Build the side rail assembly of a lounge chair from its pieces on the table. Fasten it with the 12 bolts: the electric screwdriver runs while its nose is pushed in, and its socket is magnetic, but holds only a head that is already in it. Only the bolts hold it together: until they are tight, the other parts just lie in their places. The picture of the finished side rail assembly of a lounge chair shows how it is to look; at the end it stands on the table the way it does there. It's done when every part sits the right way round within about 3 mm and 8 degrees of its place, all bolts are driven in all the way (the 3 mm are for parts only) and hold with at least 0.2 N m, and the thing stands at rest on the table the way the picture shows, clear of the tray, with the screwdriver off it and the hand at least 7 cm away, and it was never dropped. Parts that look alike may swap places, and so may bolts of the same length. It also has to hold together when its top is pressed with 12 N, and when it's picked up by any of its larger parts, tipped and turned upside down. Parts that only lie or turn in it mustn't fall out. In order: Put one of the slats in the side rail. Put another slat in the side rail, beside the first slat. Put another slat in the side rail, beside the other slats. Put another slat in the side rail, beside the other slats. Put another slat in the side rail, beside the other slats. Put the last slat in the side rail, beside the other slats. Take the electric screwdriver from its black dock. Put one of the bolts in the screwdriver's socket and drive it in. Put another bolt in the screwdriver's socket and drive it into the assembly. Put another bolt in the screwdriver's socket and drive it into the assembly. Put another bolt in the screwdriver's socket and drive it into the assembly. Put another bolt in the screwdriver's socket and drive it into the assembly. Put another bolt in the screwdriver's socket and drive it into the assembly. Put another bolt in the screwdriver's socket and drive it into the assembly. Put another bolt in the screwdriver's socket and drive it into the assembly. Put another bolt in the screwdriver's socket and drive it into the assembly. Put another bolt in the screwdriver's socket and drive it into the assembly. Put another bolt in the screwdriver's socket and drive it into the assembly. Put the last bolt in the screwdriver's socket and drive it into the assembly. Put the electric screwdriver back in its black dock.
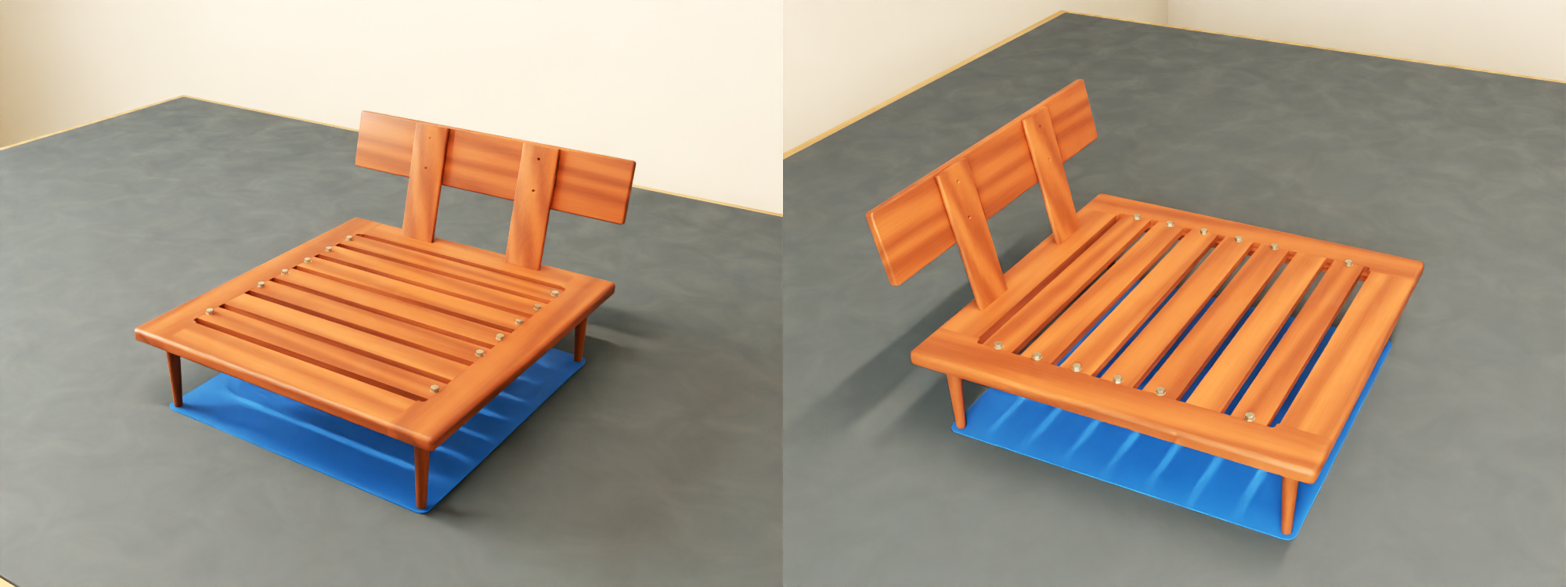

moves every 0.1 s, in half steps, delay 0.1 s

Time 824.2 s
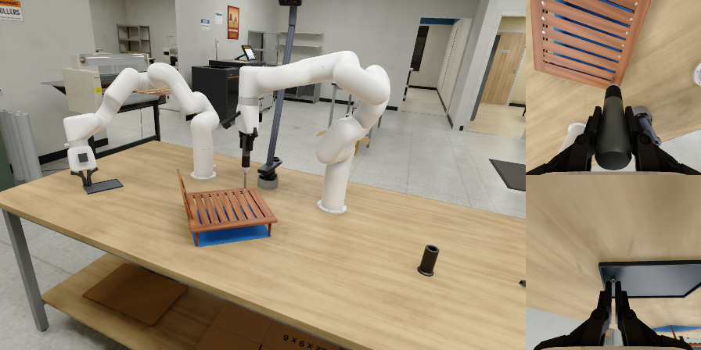C523 R311659569523593470579500561005e377547629 L486599544499600499443500582032e592530527

R499502506 L500502500
R503502506
R505504507 L500500500
R505504507500500498504
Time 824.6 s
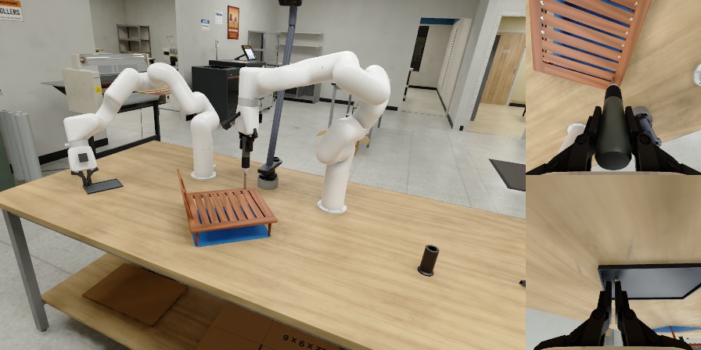C523 R311660570523593470580500561005e378547629 L486600544499600499443500582032e592530527

R503500508
R501496504500502500500
R500490498500510502500
R499488494500518500500
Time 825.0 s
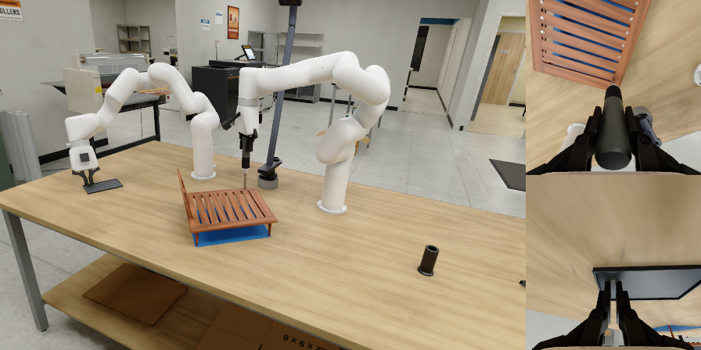C523 R312660571523593470580500560007e378546630 L486600544499600499443500582032e592530527

R497488494500522500500
R499490496500520500500
R501496496500514500500
R500498498
